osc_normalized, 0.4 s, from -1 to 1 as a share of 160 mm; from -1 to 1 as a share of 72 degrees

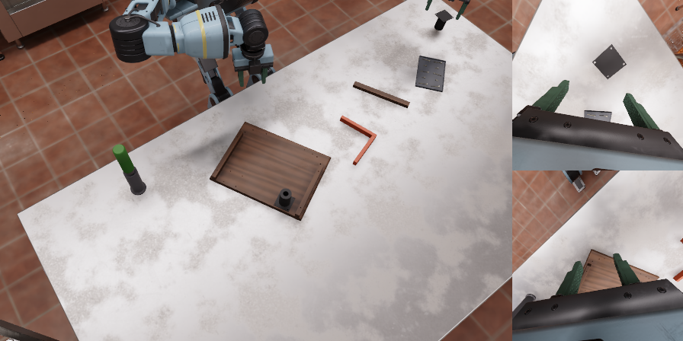R 447 -194 941, -1 0 -100, 43 90 0, 56. L 534 589 870, 0 0 -100, 87 49 0, 100. Base. Camera 1158 -704 1961, -39 29 -88, 59 81 1

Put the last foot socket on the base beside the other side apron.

[0.000, 0.000, 0.000, 0.000, 0.000, 0.000, -0.02, -0.132, 0.416, -0.019, 0.000, 0.000, 0.000, -0.82, 0.000, 0.000, 0.000]
